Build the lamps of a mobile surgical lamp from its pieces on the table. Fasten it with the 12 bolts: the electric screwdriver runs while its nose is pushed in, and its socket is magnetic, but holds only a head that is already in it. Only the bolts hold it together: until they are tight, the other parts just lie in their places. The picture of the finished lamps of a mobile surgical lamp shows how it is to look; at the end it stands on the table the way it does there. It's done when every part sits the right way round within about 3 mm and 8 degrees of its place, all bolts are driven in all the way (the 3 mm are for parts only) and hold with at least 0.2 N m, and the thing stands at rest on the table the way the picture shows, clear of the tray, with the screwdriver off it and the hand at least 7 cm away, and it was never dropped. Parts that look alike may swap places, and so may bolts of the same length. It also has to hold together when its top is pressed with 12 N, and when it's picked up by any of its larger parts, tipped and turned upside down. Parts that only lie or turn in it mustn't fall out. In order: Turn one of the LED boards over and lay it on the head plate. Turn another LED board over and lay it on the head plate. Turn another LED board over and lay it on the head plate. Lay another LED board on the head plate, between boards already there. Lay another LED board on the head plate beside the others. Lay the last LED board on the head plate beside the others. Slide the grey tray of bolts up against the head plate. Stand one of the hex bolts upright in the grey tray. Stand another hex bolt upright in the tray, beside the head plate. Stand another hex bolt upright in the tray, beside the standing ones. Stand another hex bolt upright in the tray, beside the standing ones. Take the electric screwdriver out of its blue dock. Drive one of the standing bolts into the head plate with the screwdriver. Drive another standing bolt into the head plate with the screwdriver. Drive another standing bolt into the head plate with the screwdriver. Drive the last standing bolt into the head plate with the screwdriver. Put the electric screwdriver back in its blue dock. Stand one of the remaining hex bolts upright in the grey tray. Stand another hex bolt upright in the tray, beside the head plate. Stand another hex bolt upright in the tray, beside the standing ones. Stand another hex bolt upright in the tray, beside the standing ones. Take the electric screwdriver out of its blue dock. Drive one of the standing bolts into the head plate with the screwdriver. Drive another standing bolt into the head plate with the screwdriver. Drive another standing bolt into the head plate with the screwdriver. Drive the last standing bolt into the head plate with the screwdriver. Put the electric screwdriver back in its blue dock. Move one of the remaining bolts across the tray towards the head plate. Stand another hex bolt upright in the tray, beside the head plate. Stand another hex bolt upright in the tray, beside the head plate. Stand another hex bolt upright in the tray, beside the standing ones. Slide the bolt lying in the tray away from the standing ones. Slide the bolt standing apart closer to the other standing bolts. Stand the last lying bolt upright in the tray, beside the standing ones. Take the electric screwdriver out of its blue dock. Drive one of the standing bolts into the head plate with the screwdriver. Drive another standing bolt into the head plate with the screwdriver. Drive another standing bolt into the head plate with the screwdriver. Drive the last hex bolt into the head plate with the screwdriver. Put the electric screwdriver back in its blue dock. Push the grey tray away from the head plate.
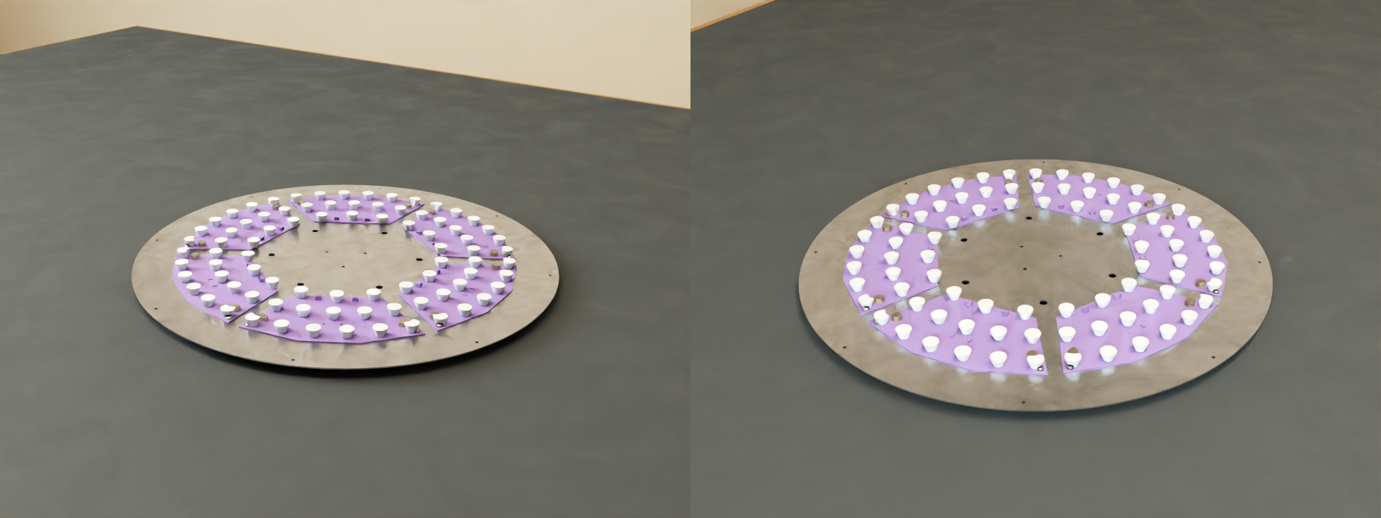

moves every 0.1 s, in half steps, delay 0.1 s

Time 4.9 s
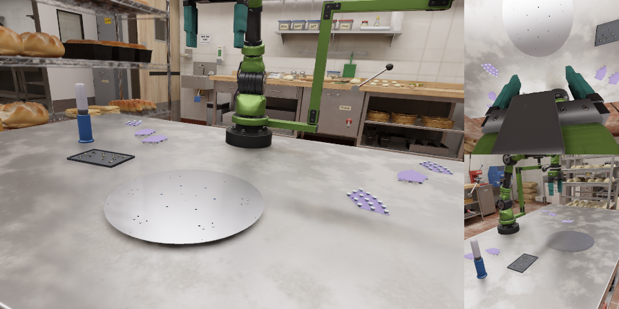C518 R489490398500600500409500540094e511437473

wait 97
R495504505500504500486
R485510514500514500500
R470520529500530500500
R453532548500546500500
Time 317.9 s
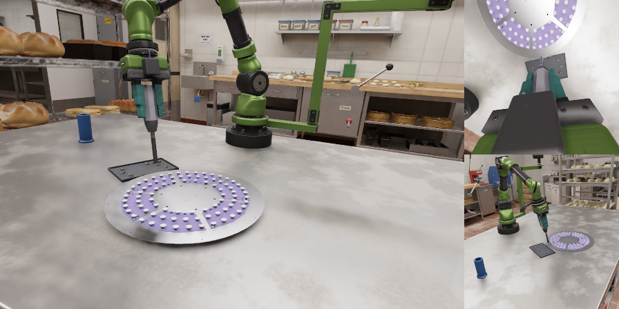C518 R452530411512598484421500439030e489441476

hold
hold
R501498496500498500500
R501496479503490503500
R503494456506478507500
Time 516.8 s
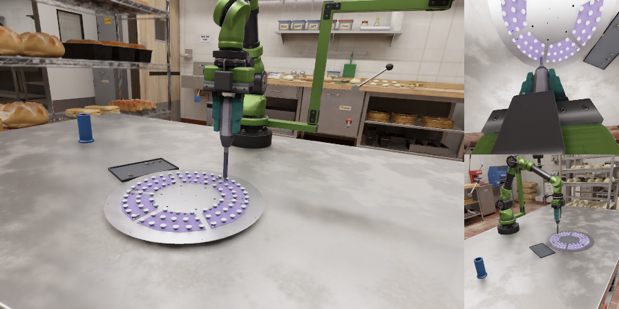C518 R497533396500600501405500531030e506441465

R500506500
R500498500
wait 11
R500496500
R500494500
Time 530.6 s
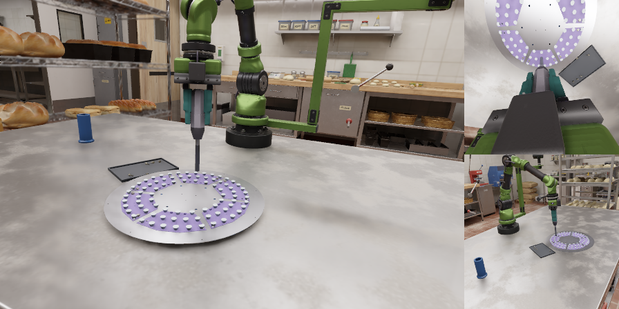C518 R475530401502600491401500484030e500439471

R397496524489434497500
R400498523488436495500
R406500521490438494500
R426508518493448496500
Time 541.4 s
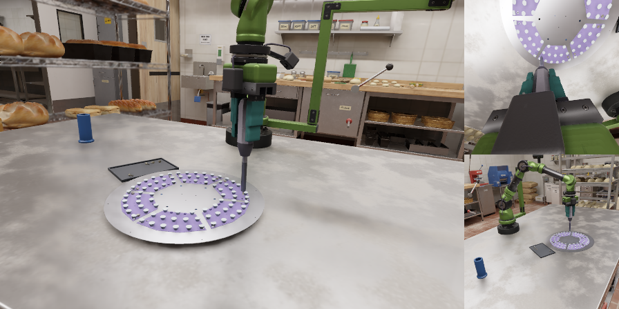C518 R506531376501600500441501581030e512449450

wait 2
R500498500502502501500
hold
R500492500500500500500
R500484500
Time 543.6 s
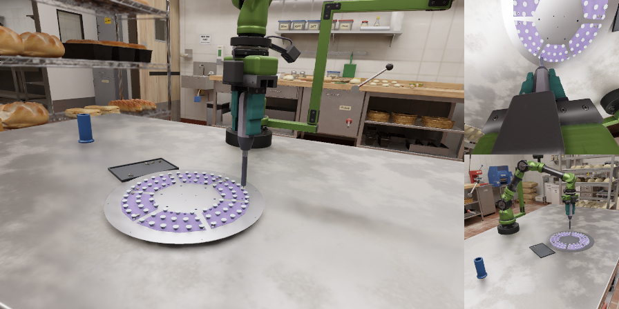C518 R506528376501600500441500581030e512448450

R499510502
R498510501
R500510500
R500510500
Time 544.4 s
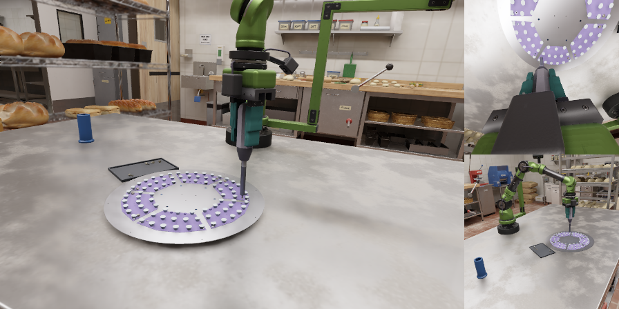C518 R506534376501600500441500581030e512449449

hold
R500500500
hold
R500502500
R500504500
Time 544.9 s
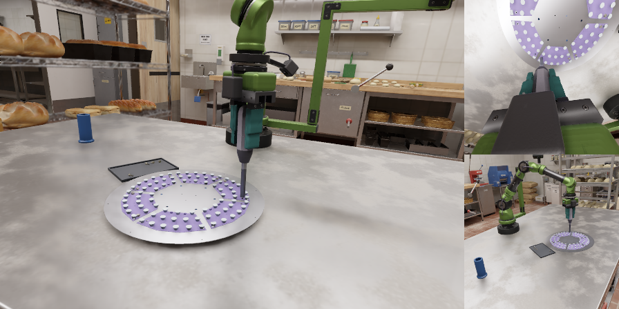C518 R506535376501600500441500581030e512450449

R500498500
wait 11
R501500502
R501500504
hold
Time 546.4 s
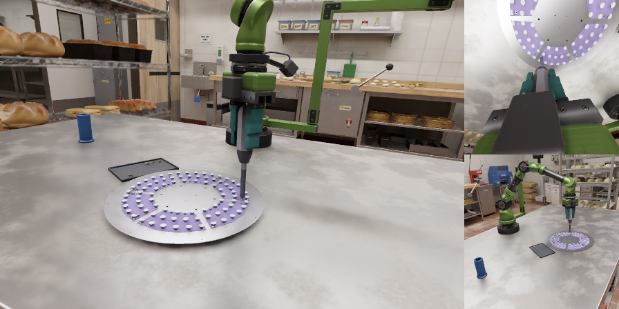C518 R506535376501600500441500581030e512450449

R499500502
R496500501
R496500499
R498500499
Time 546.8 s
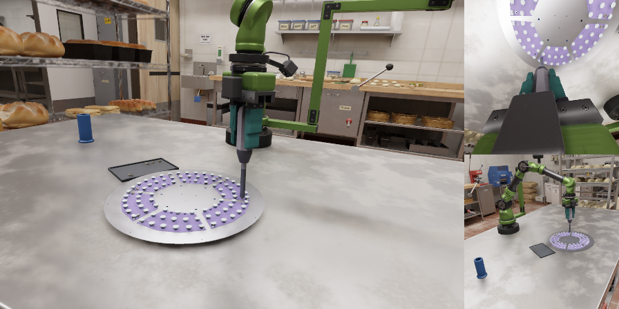C518 R505535377501600500441501581030e511449449

R502500499
hold
R502500501
hold
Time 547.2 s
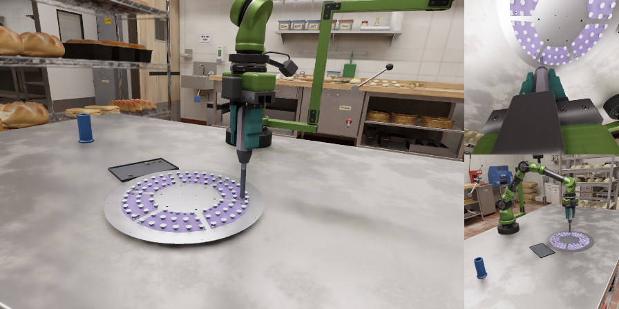C518 R506535376501600500441500581030e511450449

R501500504
R499500502
hold
R498502501
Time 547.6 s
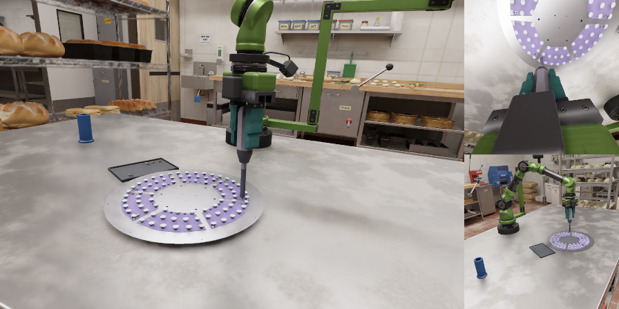C518 R506535377501600499441501581030e512449449

R498504501
R500506500
R500510500
hold
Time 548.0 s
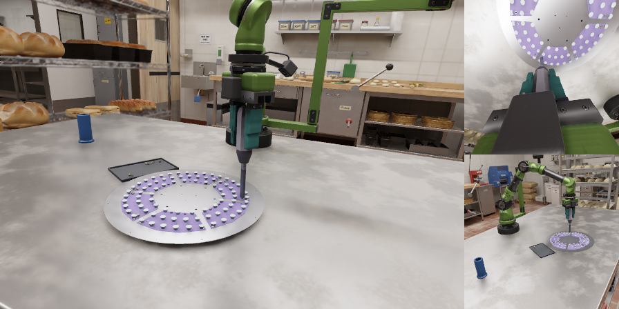C518 R505535376501600500441501581030e511449449

hold
R498508501
hold
R500508500
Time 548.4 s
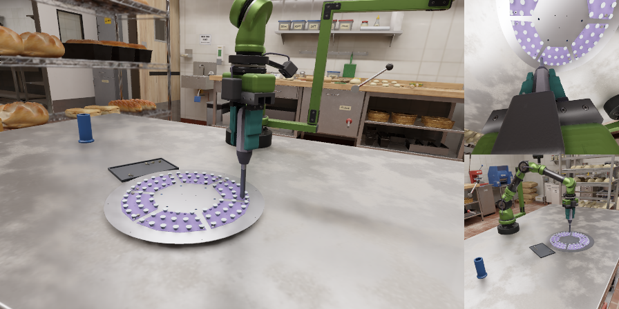C518 R506535376501600500441501581030e511450449

hold
hold
hold
R498508501
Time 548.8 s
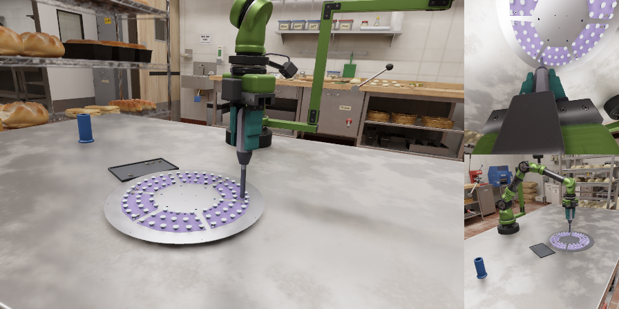C518 R506535376501600500441500581030e511450448

hold
hold
R501508502
hold
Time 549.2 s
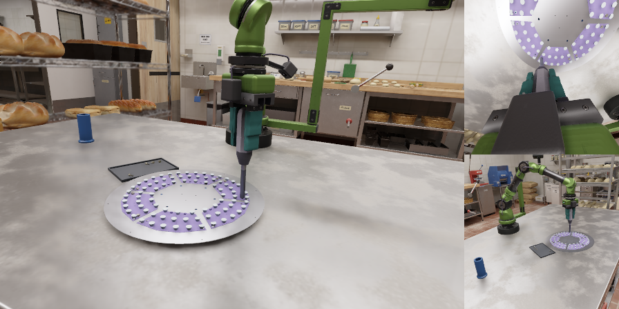C518 R505535376502600500441501581030e511450448

hold
R500508500
hold
R501508502
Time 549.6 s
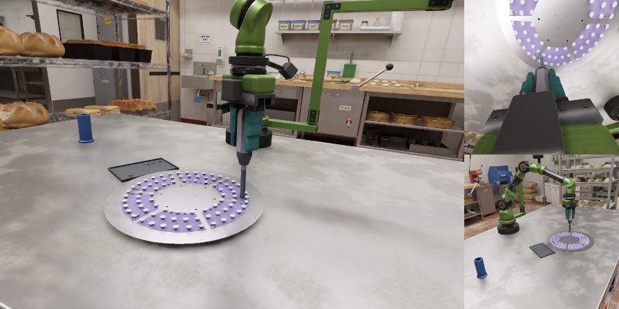C518 R506536376501600500441501581030e511450449

hold
R500508500
R500508500
hold
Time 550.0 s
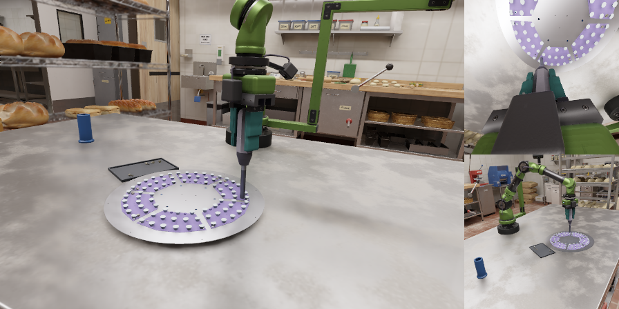C518 R506536376501600500441501581030e511450448

hold
hold
hold
hold
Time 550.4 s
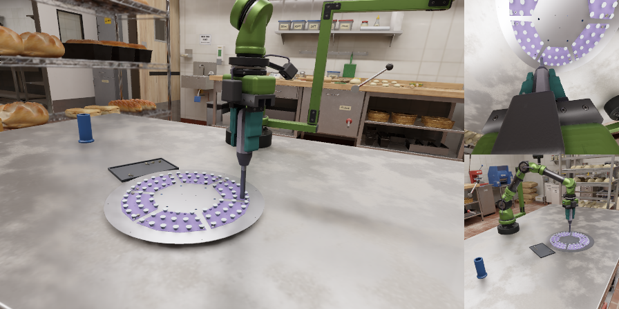C518 R506536376501600500441501581030e511450448

hold
hold
R499508502
hold
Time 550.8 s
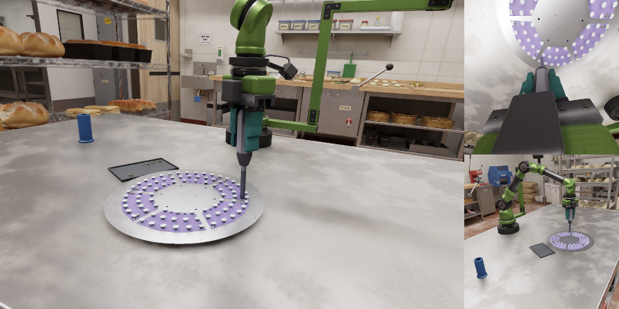C518 R506536376501600500441501581030e511450448

hold
R498508501
hold
hold
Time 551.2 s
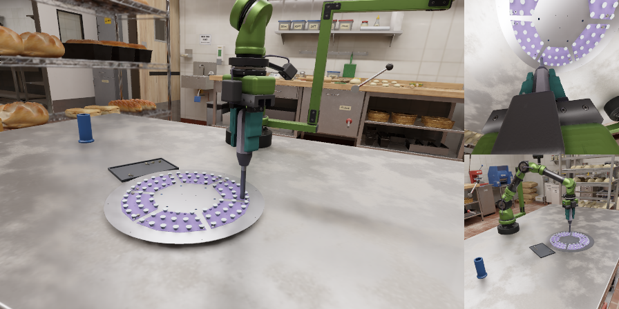C518 R506536376501600500441501581030e511450449

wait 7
R501488502
R499462502
R499460502
R499476498
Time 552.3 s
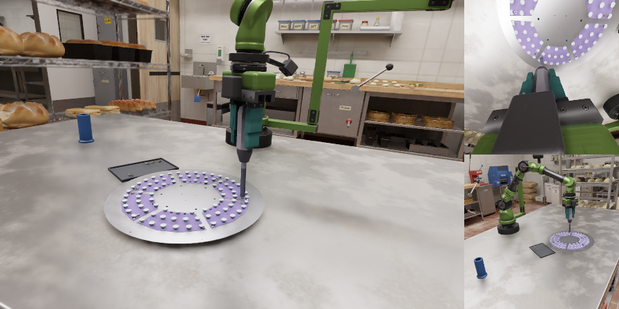C518 R505531377501600500441500581030e512448450

hold
hold
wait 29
R501496502
R497482505
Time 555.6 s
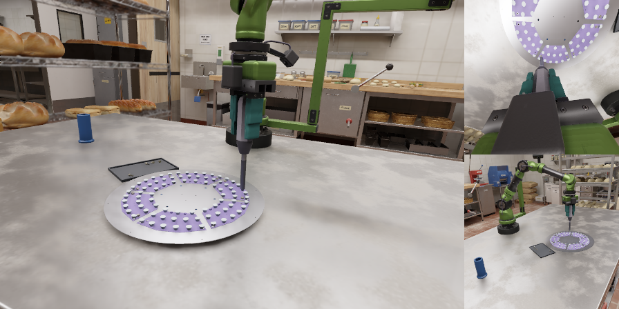C518 R505530377501600500441500581030e512449450

R490466509500502500500
R465462524500508500500
R440470545500512500500
R423480560500516500500
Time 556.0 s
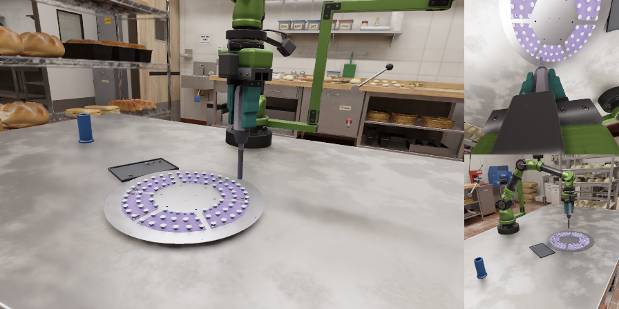C518 R502525379501600500443500582030e511446454

R418484565500516500500
R416484566500516500500
R416484566501518502500
R416484566502518501500
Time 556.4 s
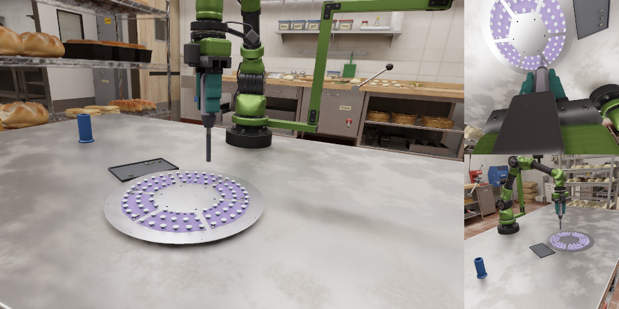C518 R485521393501600499453501588030e508441464

R414486567502518499500
R414488565500518500500
R413488563501516502500
R414488565501516502500
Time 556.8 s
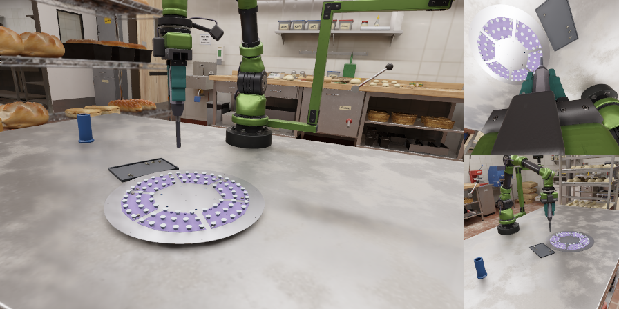C518 R466518407501600500466501594030e505438471

R417486568500518500500
R417486568500518500500
R414486567501516502500
R415488568501516502500
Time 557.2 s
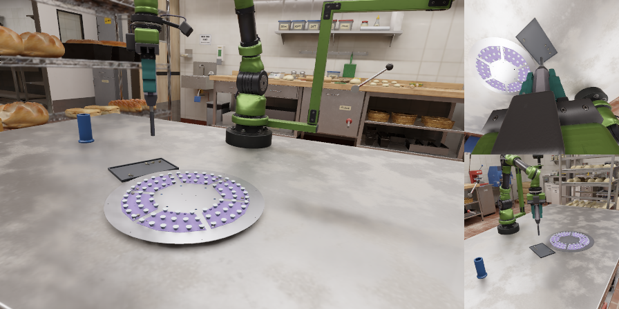C518 R445515424500600499480501598030e500438475

R417486568500516500500
R419486567500518500500
R418488565501518502500
R416486566501516502500
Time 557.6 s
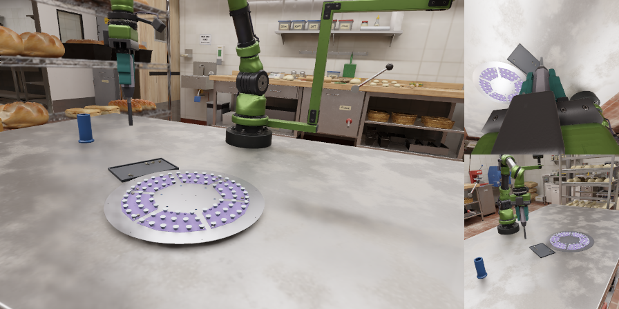C518 R429513437500600499491501600030e495440475

R416486564500516500500
R418486564500518500500
R420486563501518502500
R418488565501516502500
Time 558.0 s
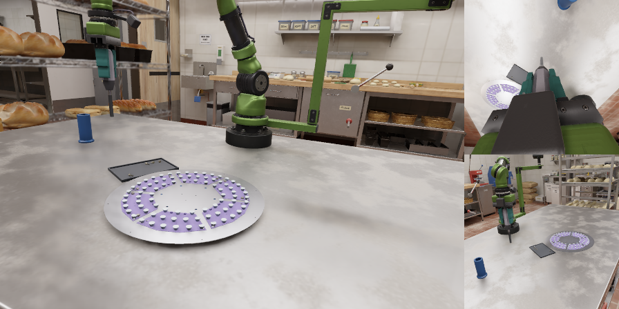C518 R411510451500600499504501600030e485444474

R416488566500514500500
R416488566500510500500
R418488565501506502500
R426498557
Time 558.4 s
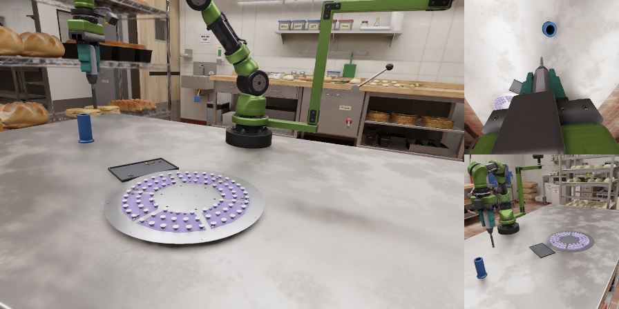C518 R393508465500600500514500599030e470453476

R438514546
R459540525
R480562510
R492572500
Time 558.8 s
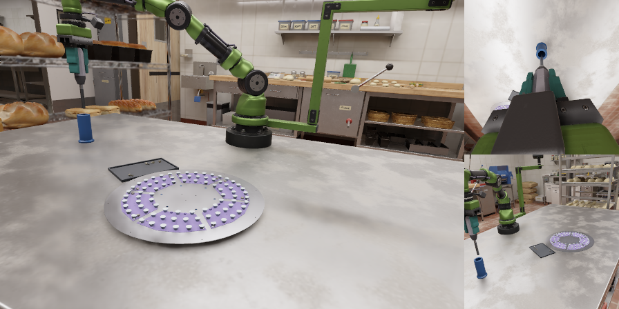C518 R380512475500600500515500599030e457465481

R498572501
R500560500
R502544499
R502524499
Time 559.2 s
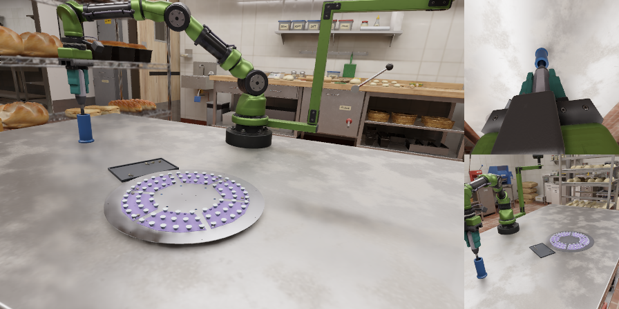C518 R379527476499600500515500599030e457465479

hold
hold
hold
hold
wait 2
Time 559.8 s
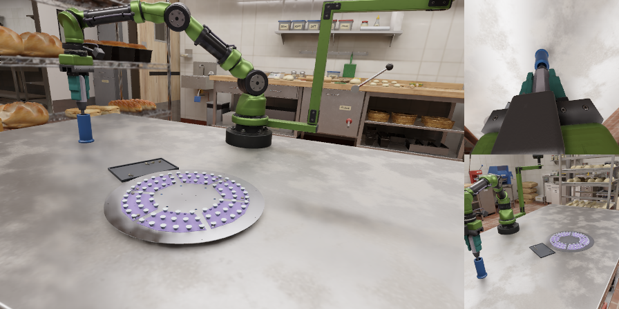C518 R379530476499600500515500599030e457465479

R500504500
R502516499
R504524499
R502524499
R500516500
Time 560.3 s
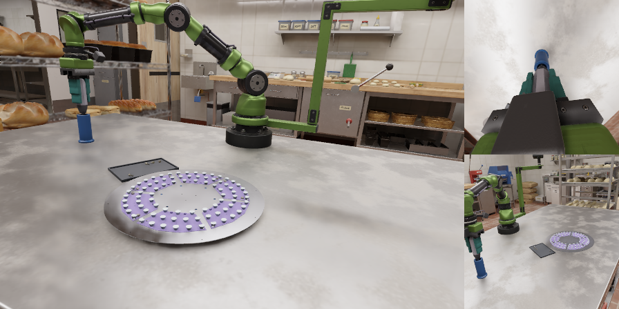C518 R379534475499600500515500599030e457466479

R500508500
hold
hold
hold
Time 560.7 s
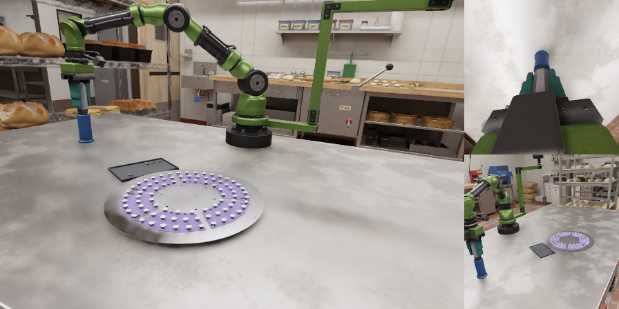C518 R379536475499600500515500599030e457466479

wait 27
R500500500502500499526
hold
R500500500500500500500
R500498500
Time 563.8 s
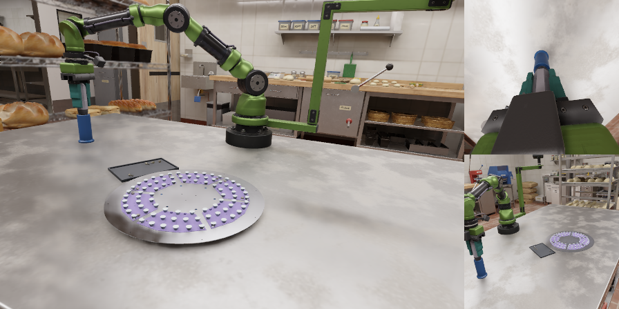C518 R379536475499600501515500599030e456466478

hold
hold
hold
hold
R508500500
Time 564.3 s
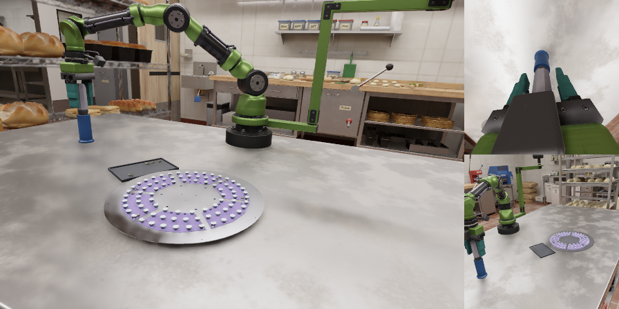C518 R379536475499600500515500599056e457466478

R524494496
R545488492
R572484489
R589486484500494500460
